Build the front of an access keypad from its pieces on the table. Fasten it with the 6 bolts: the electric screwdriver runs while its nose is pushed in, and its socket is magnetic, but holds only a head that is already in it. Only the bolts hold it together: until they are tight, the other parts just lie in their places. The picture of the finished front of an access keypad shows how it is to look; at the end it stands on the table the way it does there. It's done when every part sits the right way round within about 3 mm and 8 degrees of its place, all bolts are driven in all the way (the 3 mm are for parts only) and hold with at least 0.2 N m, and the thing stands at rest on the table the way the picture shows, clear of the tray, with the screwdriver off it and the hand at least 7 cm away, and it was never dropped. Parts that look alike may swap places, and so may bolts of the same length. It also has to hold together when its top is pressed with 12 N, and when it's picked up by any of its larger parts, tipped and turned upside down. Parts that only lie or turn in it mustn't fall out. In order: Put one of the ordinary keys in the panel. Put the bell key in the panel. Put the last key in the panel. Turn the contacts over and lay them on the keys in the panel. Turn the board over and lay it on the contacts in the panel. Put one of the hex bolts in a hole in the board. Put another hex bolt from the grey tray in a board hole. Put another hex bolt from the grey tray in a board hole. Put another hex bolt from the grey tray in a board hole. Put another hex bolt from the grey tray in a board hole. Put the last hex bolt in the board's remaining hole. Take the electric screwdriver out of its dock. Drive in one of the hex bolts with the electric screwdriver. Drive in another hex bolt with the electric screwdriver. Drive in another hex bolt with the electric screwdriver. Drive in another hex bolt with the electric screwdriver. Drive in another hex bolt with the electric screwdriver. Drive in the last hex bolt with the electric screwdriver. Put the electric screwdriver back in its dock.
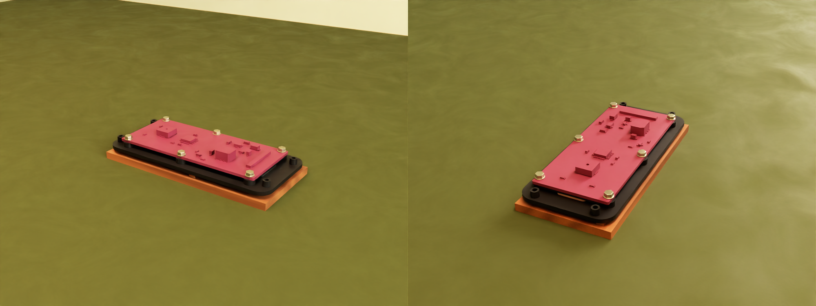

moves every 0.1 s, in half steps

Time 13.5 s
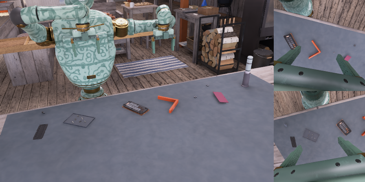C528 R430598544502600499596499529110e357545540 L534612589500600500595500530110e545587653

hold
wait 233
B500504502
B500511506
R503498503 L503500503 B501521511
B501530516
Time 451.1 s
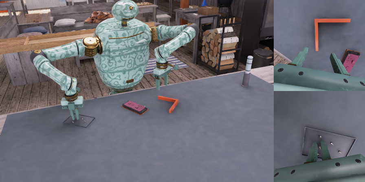C528 R405683522501600499600499508012e353607569 L529661565499600500435500424068e579590616

R499498501499500499495
R501498501
R501498501500500500497
hold
hold
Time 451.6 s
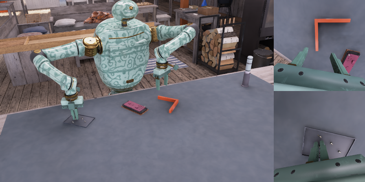C528 R405683522502600499600498508006e353607569 L529661565499600500435500424068e579590616

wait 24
R500492500
R501480501
R513466509507504495500
R537454522518512486500
R561446536530522479500
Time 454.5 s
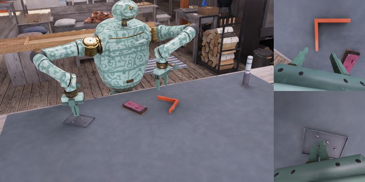C528 R409677524506600504600494504006e353606569 L529661565499600500435500424068e579590616

R579446549541528472500
R591450554548532470500
R595456553552532472500
R598464556557532473500
R597474557561530474500
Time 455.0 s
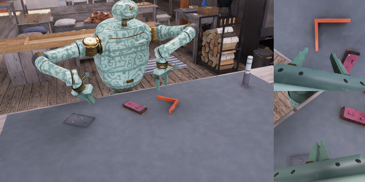C528 R431665537535585539592476470006e358610563 L529661565499600500435500424068e579590616

R597488557564528477500
R597500557564526479500
R594508554564524482500
R592514550566520484500e542552471
R582522544559516485500
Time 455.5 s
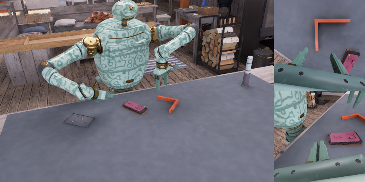C528 R456666552558545568579489440006e367621555 L529661565499600500435500424068e579590616

R563530535546512490500
R540534525531506493500
R519530512514502496500
R506522505504502498500
hold
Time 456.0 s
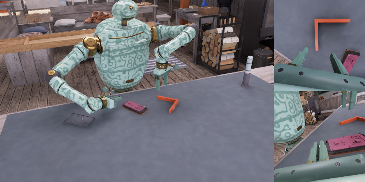C528 R465673558563525573576500435006e374631552 L529661565499600500435500424068e579590616

hold
R500500500
hold
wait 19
R503498497
R511498491
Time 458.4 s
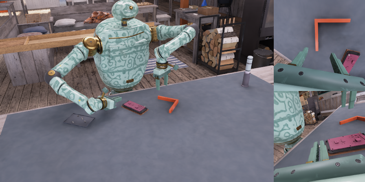C528 R465674557564525573575500434006e374631552 L529661565499600500435500424068e579590616

R523498480
R534500471
R534504471
R520510486
R506512500
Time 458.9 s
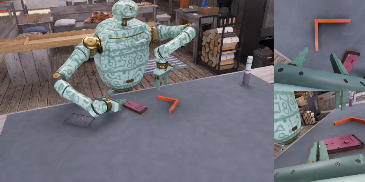C528 R472675552563525573576500435006e382635549 L529661565499600500435500424068e579590616

hold
hold
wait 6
R500500500
R500502500
R500502500
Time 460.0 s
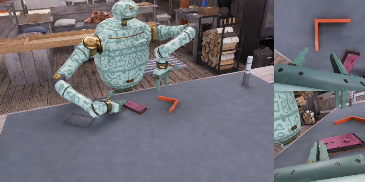C528 R472676552564525573575500434006e382635549 L529661565499600500435500424068e579590616

R499502501
R499504501
R500504500
hold
R500500500
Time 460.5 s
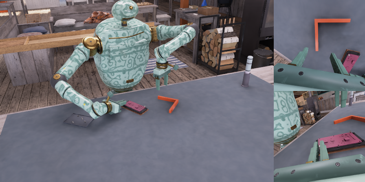C528 R472677552564525573575500434006e382636549 L529661565499600500435500424068e579590616

R499502501
hold
R500502500
R499502499
hold
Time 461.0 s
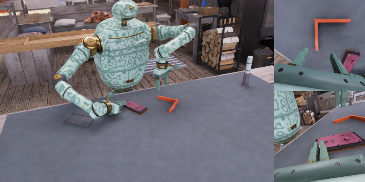C528 R472678551564525573575500434006e382636549 L529661565499600500435500424068e579590616

R499502501
hold
R500502500
hold
R500498500
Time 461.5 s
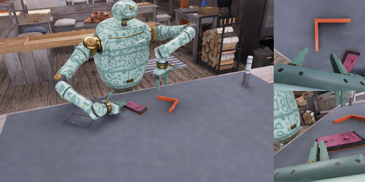C528 R472678551564524573575500434006e382636549 L529661565499600500435500424068e579590616

hold
hold
hold
hold
hold
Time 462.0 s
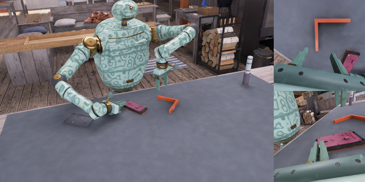C528 R472678551564525573575500434006e382636549 L529661565499600500435500424068e579590616

hold
R499500501
hold
hold
hold
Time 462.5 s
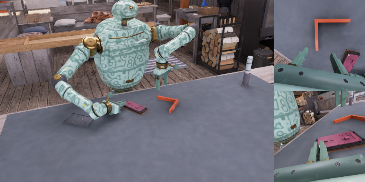C528 R472678551564525573575500434006e382636549 L529661565499600500435500424068e579590616

hold
hold
hold
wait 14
Re500508503
Re499522513
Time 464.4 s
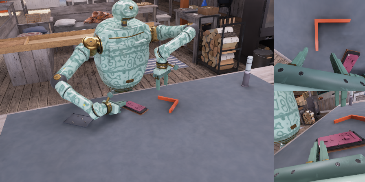C528 R472678551564525573575500434006e382637549 L529661565499600500435500424068e579590616

Re500532518
Re501536520
Re503540521
Re506540524
Re508540524
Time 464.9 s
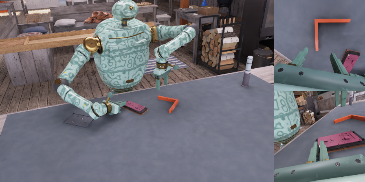C528 R472678551564525573575500434006e383646555 L529661565499600500435500424068e579590616

Re513540525
Re510532519
hold
hold
hold
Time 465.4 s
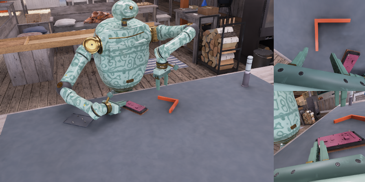C528 R472678551564525573575500434006e384652559 L529661565499600500435500424068e579590616

hold
hold
hold
hold
hold
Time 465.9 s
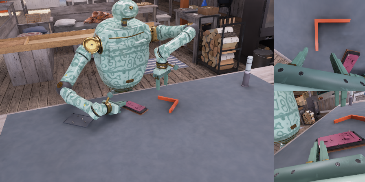C528 R472678551564525573575500434006e384652558 L529661565499600500435500424068e579590616

hold
hold
hold
hold
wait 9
R501500501500500500506
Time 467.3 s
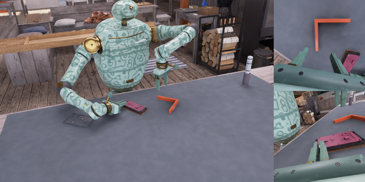C528 R472678551564525573575500434006e384652558 L529661565499600500435500424068e579590616

hold
hold
R499498501
R499496501500500500505
R497486500
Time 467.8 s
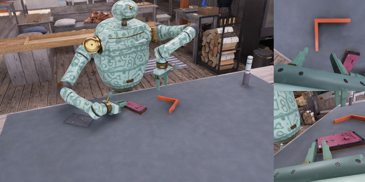C528 R472678551564525573575500434017e384652558 L529661565499600500435500424068e579590616

R494476500494500500500
R472474507474498499500
R447478514452494494500
R429482517436490494500
R421486513432486495504
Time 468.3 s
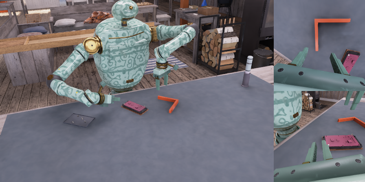C528 R460672553562548562578474443017e371642561 L528661565499600500435500424068e579590616

R417490509429482498500
R417494503431480500497
R418498496431478502500
R420504490432474504500
R421508477435472509500
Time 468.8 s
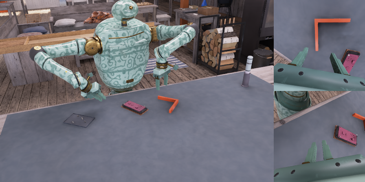C528 R439671552552580532586450486018e355601567 L529661565499600500435500424068e579590616

R420512463438472515500
R422514449446468521500
R427516437455466527500
R434516424464464535500
R439514418468464541500
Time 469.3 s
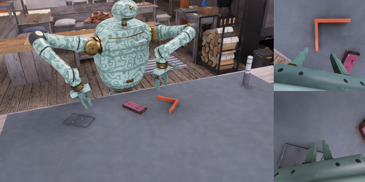C528 R421675536525597506591474532018e358580569 L529661565499600500435500424068e579590616

R449516422478468542500
R460518434488474537500
R475520456494484524500
R489520479496494513500
R497512495
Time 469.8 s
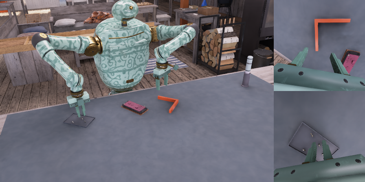C528 R414680524502600500587498549018e366581559 L529661565499600500435500424068e579590616

hold
hold
hold
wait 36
R500500500500498500495
R497502500500496500500
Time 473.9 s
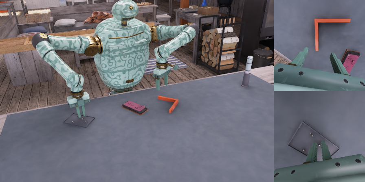C528 R414680524502600499587499549013e367581559 L529661565499600500435500424068e579590616

R497504500500494500500
R499506501
R500506500
R500506500500498500500
R500506500500498500503
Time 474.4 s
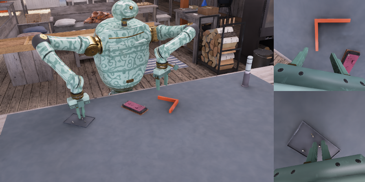C528 R413682524502600500586498552013e367582558 L529661565499600500435500424068e579590616

hold
R499502501500500500496
R499502501
R500504500
hold
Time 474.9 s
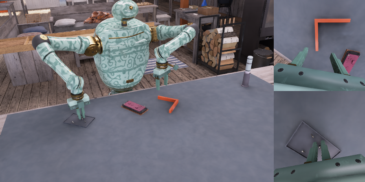C528 R414683523502600500586498552012e367583558 L529661565499600500435500424068e579590616

R500502503
hold
R500502503
R499498501
hold
hold
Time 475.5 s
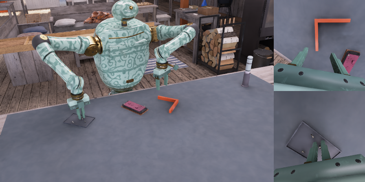C528 R413683524502600500586498552012e367583558 L529661565499600500435500424068e579590616

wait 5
R501498501499500499495
hold
R500498500500500500497
R499500501
hold
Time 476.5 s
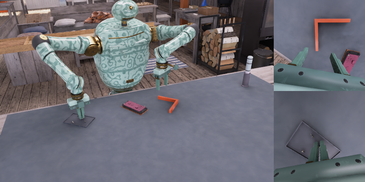C528 R414683524502600499586498552006e367583558 L529661565499600500435500424068e579590616

hold
hold
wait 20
R500494500
R500484500
R504470504500504497500
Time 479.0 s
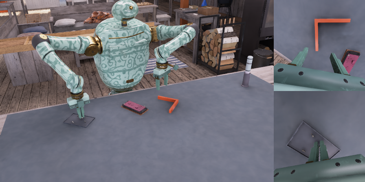C528 R414681524503600499586498551006e367582558 L529661565499600500435500424068e579590616

R522454512501514484500
R541444520501528469500
R557444527505538459500
R565446532511544451500
R568452534520544451500
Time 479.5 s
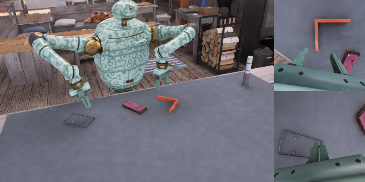C528 R426667530534594499592467523006e357582569 L529661565499600500435500424068e579590616

R569456537527544452500
R569464540536540457500
R569470540546538461500
R569482543556534467500
R566492543564528474500
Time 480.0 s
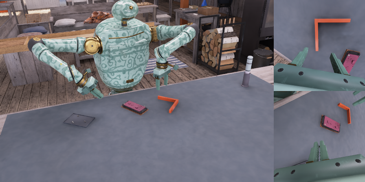C528 R444660541565574516575440472006e353590572 L529661565499600500435500424068e579590616

R563500543570522479500
R558508544573516485500
R555514541575512492500
R553520540576508496500
R549524538575502500500
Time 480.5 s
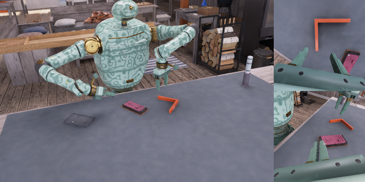C528 R458664552575545549564469430006e358620565 L529661565499600500435500424068e579590616

R543526533567498503500
R535530526554496506500
R525534520540496503500
R513532512523498502500
R505524507510500501500
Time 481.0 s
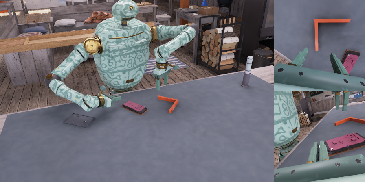C528 R465672557572525565567500426006e369641562 L529661565499600500435500424068e579590616

R500512503
hold
hold
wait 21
R503500503
R514500505
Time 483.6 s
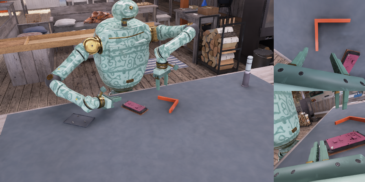C528 R465674558572525565567500425006e369642563 L529661565499600500435500424068e579590616

R529498507
R544498510
R553498513
R556496515500500500500
R547500513e529516488
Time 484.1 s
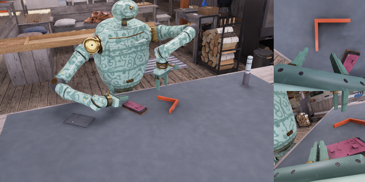C528 R477673561572525565567500426006e376648560 L529661565499600500435500424068e579590616

R526508507
R506512503
hold
hold
hold
hold
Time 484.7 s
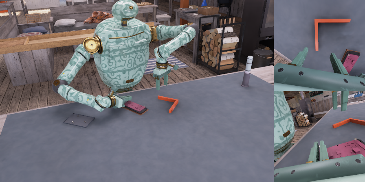C528 R480675561572525565567500426006e379649560 L529661565499600500435500424068e579590616

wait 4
R500502500
R500504500
R501504501
hold
R499502501
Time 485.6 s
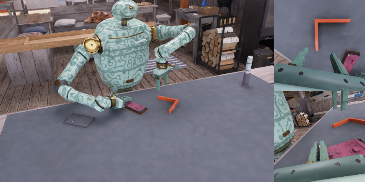C528 R480676561572525565567500426006e379649560 L529661565499600500435500424068e579590616

R499502501
R499502501
R499502501
R499502501
R500504500
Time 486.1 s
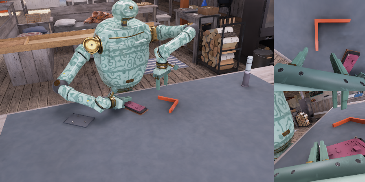C528 R480676561572524565567500426006e379649560 L529661565499600500435500424068e579590616

hold
R500500500
hold
hold
hold
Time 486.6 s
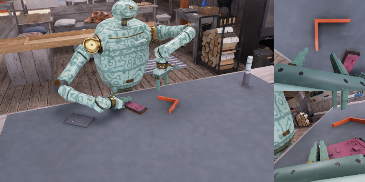C528 R480677561572525565567500426006e379650560 L529661565499600500435500424068e579590616

hold
hold
hold
hold
hold
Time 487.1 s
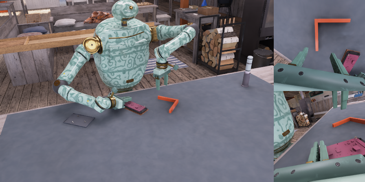C528 R480677561572525565567500426006e379650560 L529661565499600500435500424068e579590616

hold
hold
hold
R501500501
hold
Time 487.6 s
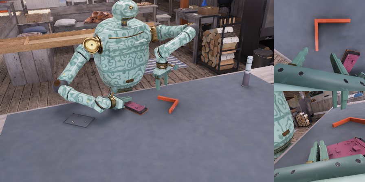C528 R480677561572525565567500426006e379650560 L529661565499600500435500424068e579590616

R500502503
hold
hold
R499500501
R497502500
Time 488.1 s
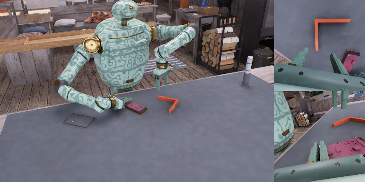C528 R480677561572525565567500426006e379650560 L529661565499600500435500424068e579590616

R499502499
R500502500
R503502500
R501502501
R500502503
